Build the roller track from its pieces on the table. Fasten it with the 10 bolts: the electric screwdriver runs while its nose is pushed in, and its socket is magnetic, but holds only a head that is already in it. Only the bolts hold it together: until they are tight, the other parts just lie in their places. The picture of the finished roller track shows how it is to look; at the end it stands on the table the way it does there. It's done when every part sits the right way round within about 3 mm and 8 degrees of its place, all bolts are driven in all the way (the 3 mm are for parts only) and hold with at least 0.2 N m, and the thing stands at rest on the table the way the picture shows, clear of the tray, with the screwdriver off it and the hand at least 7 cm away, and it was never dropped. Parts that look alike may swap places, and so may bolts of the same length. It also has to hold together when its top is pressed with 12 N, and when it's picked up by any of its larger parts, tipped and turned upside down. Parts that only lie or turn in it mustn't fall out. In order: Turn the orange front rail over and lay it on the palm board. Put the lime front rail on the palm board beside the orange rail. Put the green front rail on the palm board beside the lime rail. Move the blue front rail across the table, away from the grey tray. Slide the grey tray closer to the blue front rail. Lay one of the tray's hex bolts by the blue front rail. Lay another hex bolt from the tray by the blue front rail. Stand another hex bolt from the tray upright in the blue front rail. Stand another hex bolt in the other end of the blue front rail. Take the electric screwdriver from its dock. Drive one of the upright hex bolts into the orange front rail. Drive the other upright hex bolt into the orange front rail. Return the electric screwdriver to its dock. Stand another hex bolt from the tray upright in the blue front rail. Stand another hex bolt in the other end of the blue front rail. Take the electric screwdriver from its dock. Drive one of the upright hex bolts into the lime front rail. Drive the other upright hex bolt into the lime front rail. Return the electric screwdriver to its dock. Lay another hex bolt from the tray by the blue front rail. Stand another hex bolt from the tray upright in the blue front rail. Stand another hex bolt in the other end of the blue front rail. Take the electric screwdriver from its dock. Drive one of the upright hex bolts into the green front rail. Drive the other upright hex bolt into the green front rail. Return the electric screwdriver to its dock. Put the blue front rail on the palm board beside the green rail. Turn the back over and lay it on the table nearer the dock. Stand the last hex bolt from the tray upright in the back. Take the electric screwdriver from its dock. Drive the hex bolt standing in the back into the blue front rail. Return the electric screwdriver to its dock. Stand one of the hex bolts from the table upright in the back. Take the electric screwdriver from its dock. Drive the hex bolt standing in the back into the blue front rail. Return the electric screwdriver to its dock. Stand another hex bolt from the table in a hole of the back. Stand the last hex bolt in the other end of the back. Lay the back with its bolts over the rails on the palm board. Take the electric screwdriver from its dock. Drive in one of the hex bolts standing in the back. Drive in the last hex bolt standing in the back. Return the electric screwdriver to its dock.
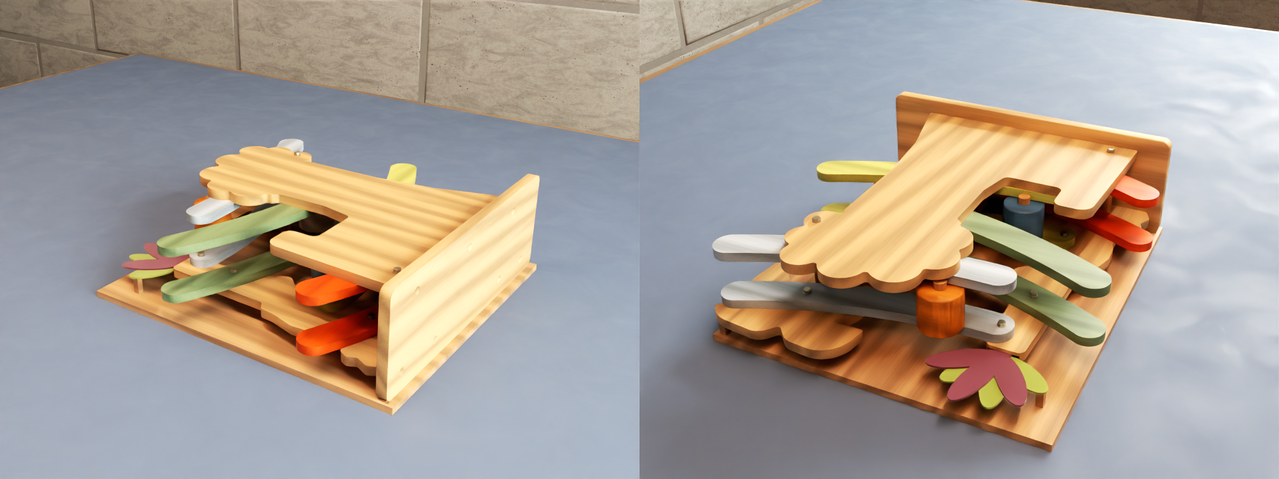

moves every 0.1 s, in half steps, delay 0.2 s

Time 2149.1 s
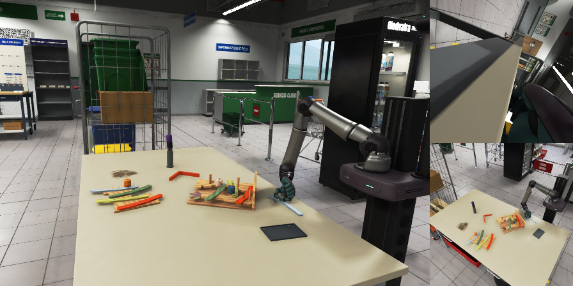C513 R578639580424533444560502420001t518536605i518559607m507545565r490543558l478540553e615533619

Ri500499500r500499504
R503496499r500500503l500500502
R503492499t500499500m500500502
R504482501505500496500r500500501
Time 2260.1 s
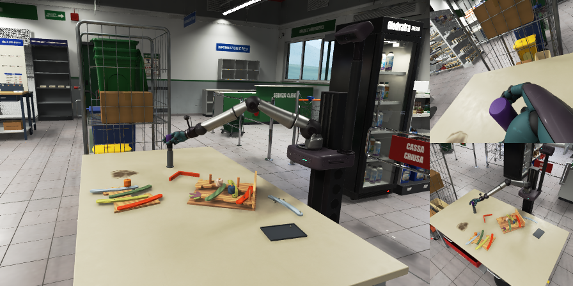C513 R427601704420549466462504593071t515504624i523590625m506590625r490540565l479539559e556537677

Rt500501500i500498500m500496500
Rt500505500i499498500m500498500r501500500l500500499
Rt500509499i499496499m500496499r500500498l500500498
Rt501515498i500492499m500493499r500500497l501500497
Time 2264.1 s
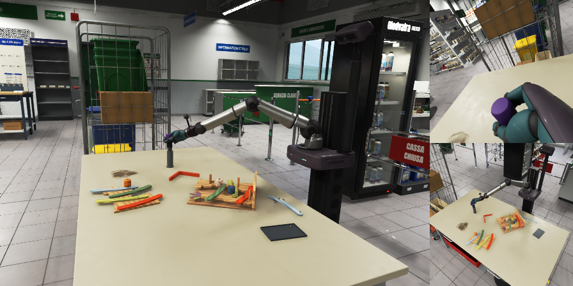C513 R427597704420549466462503593005t514538623i523557624m506558625r490543556l478542551e557535674

R503412499
R502412501
R502414501
R503420502
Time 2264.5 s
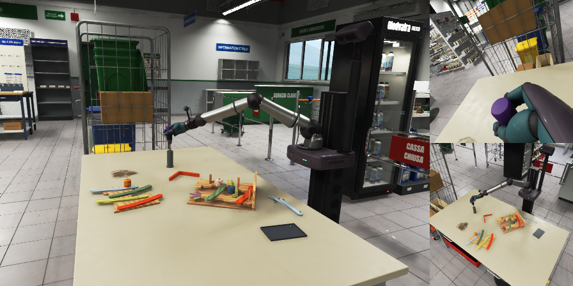C513 R426584704420549465462504592005t514538623i523557624m506558625r490543556l478542551e558530666

R503436502
R503454499
R503474499t503508498
R503486499
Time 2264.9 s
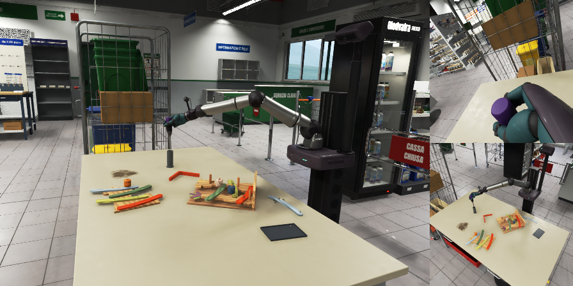C513 R426572704420549465462503592005t514538623i523557624m506558625r490543556l478542551e559528663

Rm500495498
hold
hold
Rm500496498
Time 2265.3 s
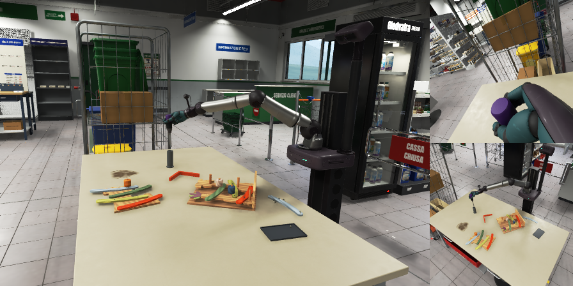C513 R426569704420549465462503593005t515537623i523557624m506557625r490543556l478542551e559528662

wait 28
Rm500495497
hold
hold
Rm499496498
hold
hold
hold
hold
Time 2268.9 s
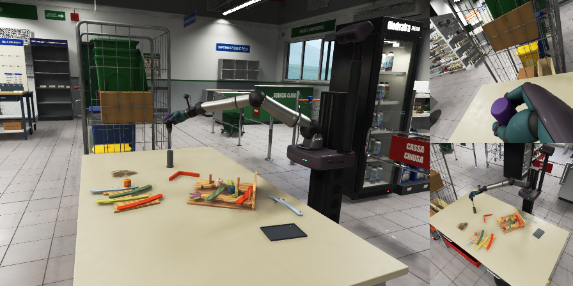C513 R426569704420549465462503593005t515537623i523557624m506557624r490543556l478542551e559528662

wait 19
R504496498
R509492494499496497500
R519486486498492492500t501508498
R530480477495484485500
R544478462493478481500e526454505
R554478447493470478500
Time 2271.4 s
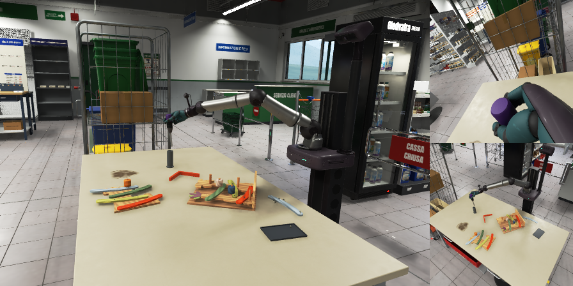C513 R428568702423551462459506591005t515537623i523557624m506557624r490543556l478542551e561525663

R563480434492466476500t502509497
R568484425492462476500
R572488423492460476500
R577492416494456477500t502508498
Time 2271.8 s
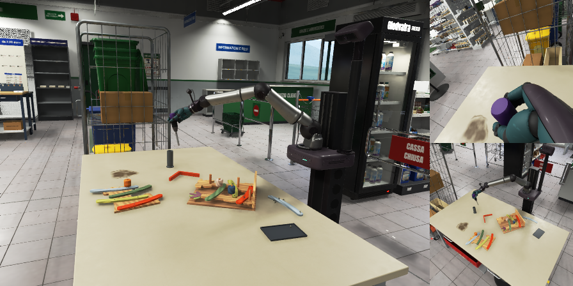C513 R438566691439558446444517581005t515538623i523557624m506557624r490543556l478542551e567515664

R580496411494456480500
R581500405495454482500
R583502404494454484500
R583502404494454487500
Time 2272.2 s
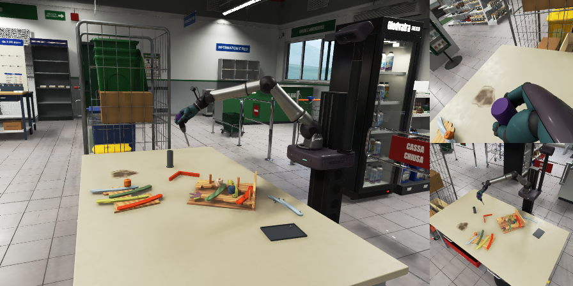C513 R452565675462562431428527564005t515537623i523557624m506557624r490543556l478542551e574507665

R584500405494454487500
R588500407495452489500
R592500407497452491500e530476494
R594502408496452492500
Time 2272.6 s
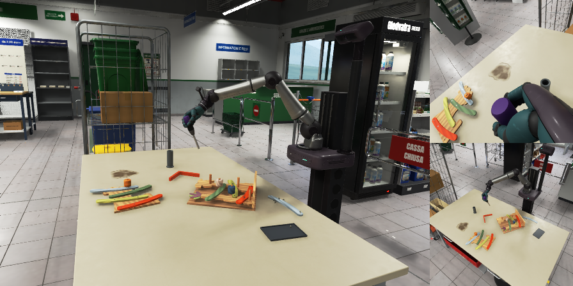C513 R467566658486561422416535542005t515537623i523557624m506557624r490543556l478542551e580501665

R594502408494452494500
R593504410495452497500
R592504415495452497500
R595504417494452498500
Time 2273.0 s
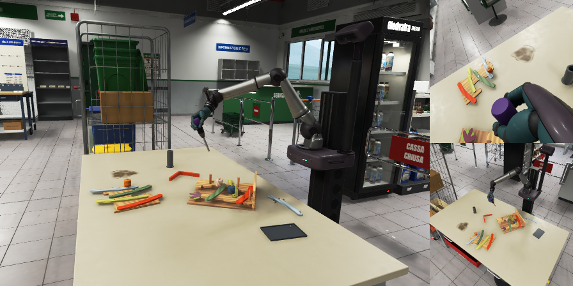C513 R483567642510559420409538516004t515538623i523556624m506557624r490543556l478542551e586497665

R597504418494452498500
R599506419494452501500
R596510420494452501500
R594510423494452501500
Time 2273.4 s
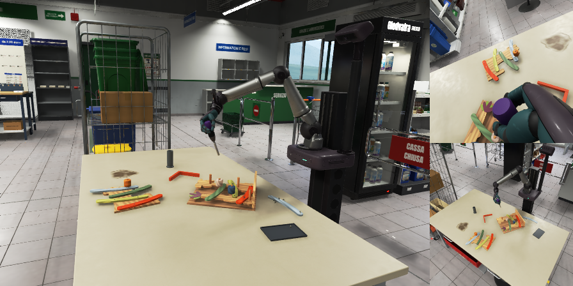C513 R500568628533556424408538489004t515538623i523556624m506557624r490543556l478542551e590494664

R593508427493454503500
R597506429493454503500e510492485
R599504429491454503500
R598502431491452503500
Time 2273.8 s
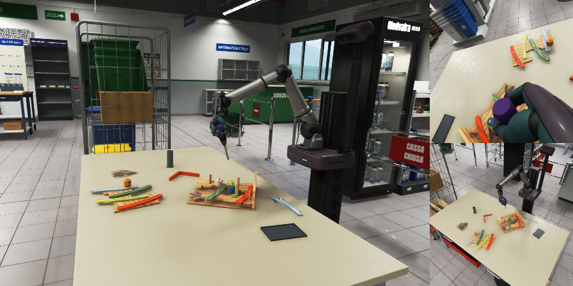C513 R517569615552554434415536463004t515538623i523556624m506557624r490543556l478542551e592493663

R596502434491454503500
R597502439491454503500
R599504441491454503500
R599506443491454503500
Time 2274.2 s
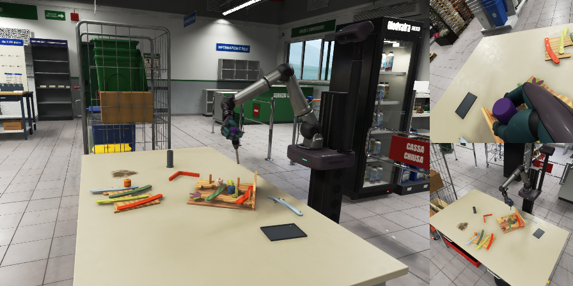C513 R534570603567552447428532439004t515538623i523556624m506557624r490543556l478542551e594492661

R597508447488454504500
R596510453488454504500
R595510454487454501500
R592514458487454501500
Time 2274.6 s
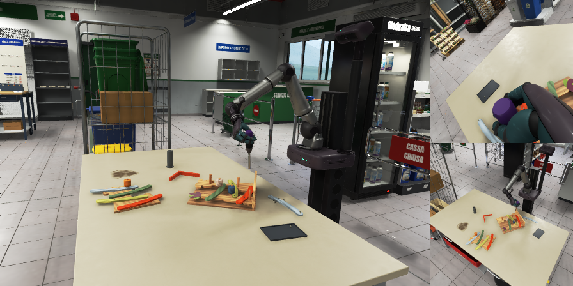C513 R551572594579550464447525419004t515538623i523556624m506557624r490543556l478542551e594492659

R591518459486454500500
R591522464486456500500
R589528467485456497500
R585536470486456496500
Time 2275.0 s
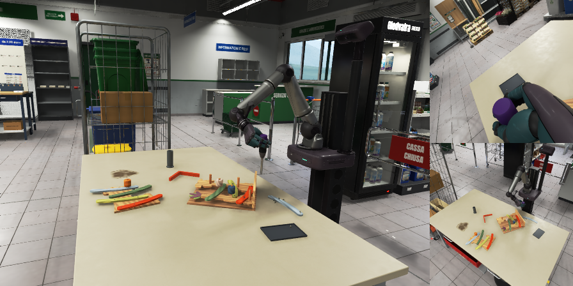C513 R567575587586548483471518406004t515538623i523556624m506557624r490543556l478542551e591494656

R576542471484458495500
R568546477486460493500
R556548484486464493500
R543546490487472494500e458542465
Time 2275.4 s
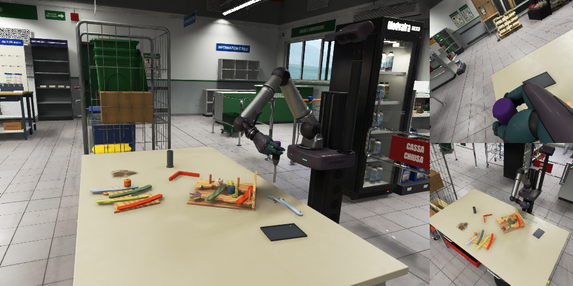C513 R581582583589545501496510401004t515538623i523556624m506557624r490543556l478542551e584499651

R532542492489478495500
R520536494
R509530497497492498500
R502520501
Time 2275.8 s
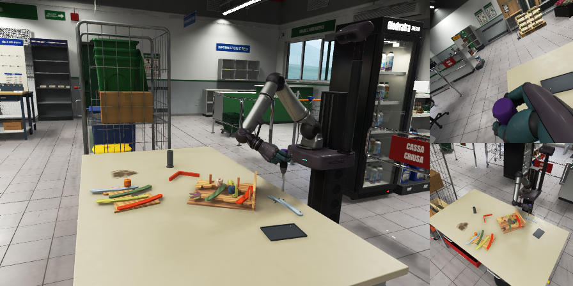C513 R587589581590542511511504401004t515538623i523556624m506557624r490543556l478542551e579504647

R499512504
hold
hold
hold
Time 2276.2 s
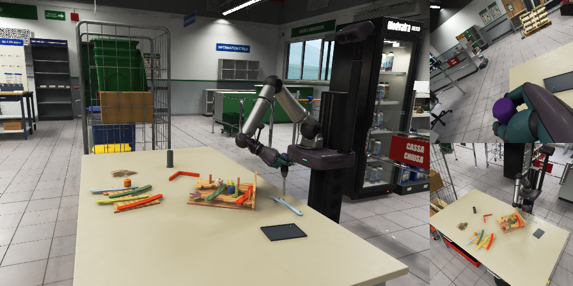C513 R588593581590541513513503401004t515538623i523556624m506557624r490543556l478542551e576508645

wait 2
Ri500497500
R501496503499500502500
hold
Rt501507498i499495498
hold
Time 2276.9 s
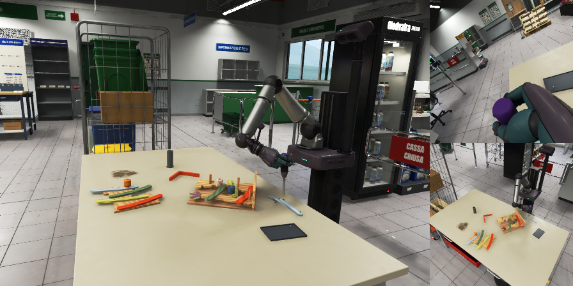C513 R588593581590542513513503401004t515538623i524557625m506557624r490543556l478542551e575508645

hold
Ri499497499
hold
hold
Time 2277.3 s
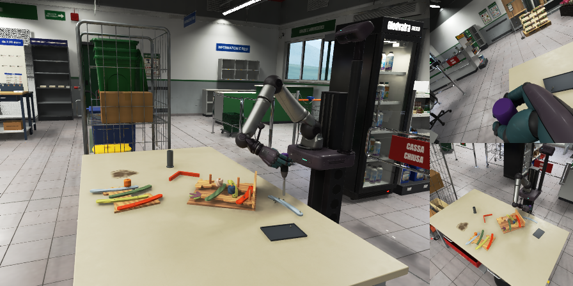C513 R588593581590542513513503401004t515538623i524556624m506557624r490543556l478542551e576508645

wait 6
R495500504499500504500
R487504508501500510500
R486508510500500512500
R490512508
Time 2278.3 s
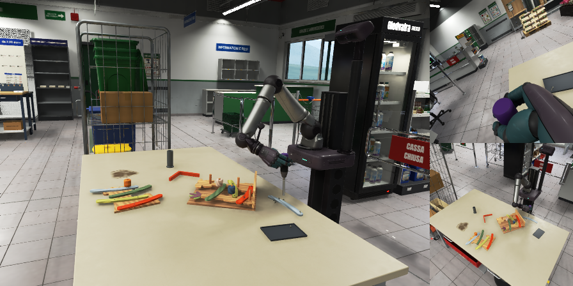C513 R587593581589544513513503401004t515538623i523556624m506557624r490543556l478542551e576508645

R497512505
R498510503
hold
R501500503
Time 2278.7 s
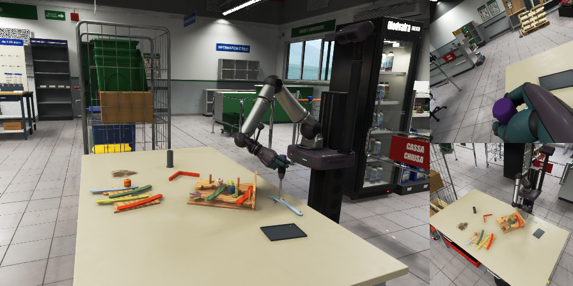C513 R585596582588546513513503401004t515538623i523556624m506557624r490543556l478542551e575508645

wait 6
R501498503
R501500503501500503500
R502502501
R502502501
R502504501499500502500
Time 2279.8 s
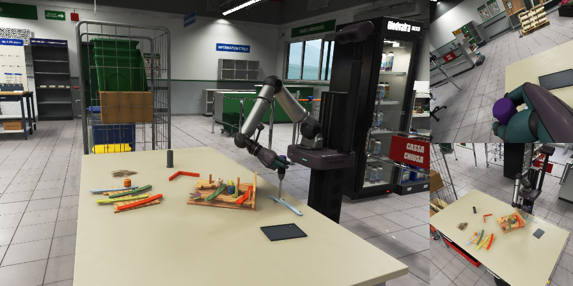C513 R585596582587547513513503401004t515538623i523556624m506557624r490543556l478542551e575508645

R502504501
R494504501499500497500
R484504502500500493500
R477506502502500487500
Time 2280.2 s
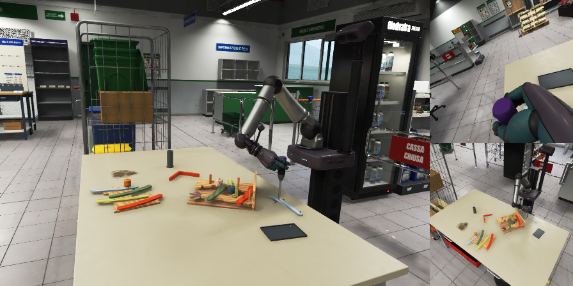C513 R585597582587548513513504401004t515538623i523557624m506557624r490543556l478542551e575508645

R474508502501500484500
R481508504502500487500
R491508503
Rt500507498
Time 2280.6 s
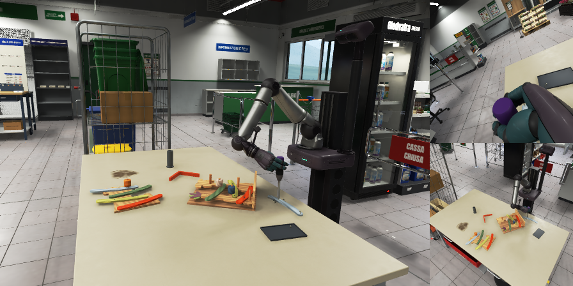C513 R582598582590541513513503401004t516538623i523557624m506557624r490543556l478542551e571514644

R503506502
hold
hold
R502500504t499507498
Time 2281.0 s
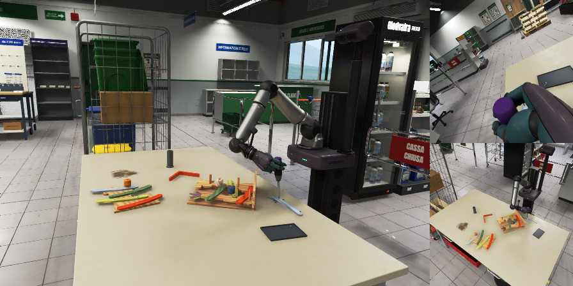C513 R581598582591539513513503401004t516538623i523557624m506557624r490543556l478542551e570515644

R502496501
R501490503
R499482502
R498476503m500495498
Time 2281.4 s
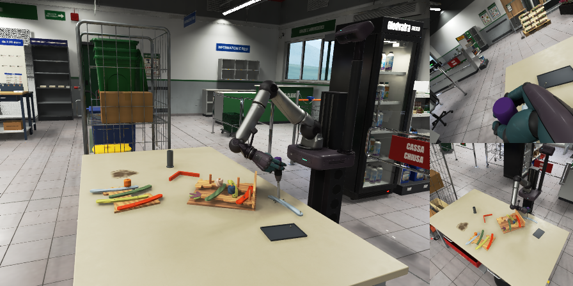C513 R581598582591539513513503401004t516538623i523556624m506557624r490543556l478542551e570514644

R499470502
R499468502
R498468499
R499466497
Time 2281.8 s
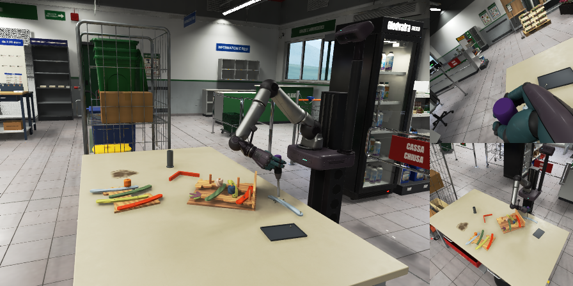C513 R580594582591539513513503401004t515538623i523556624m506557624r490543556l478542551e572512645

R502468497
R504474498
hold
hold
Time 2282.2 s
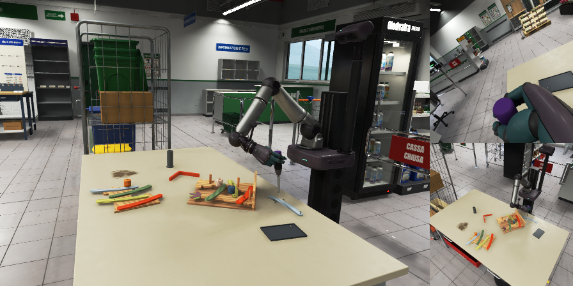C513 R580589581591539513513503401004t515538623i523556624m506557624r490543556l478542551e574510646

hold
hold
hold
hold
hold
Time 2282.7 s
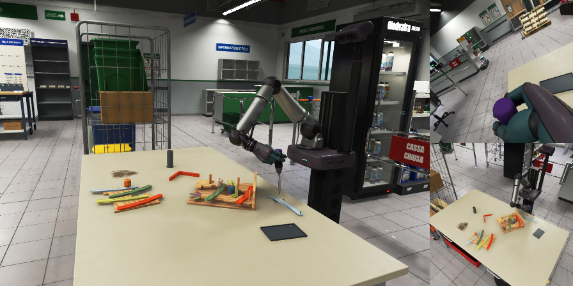C513 R580588581591539513513503401004t515538623i523556624m506557624r490543556l478542551e574509646

hold
hold
hold
hold
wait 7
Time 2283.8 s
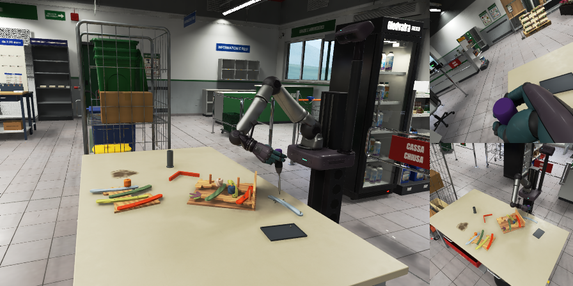C513 R580588581591539513513503401004t515538623i523556624m506557624r490543556l478542551e574509646

hold
hold
hold
hold
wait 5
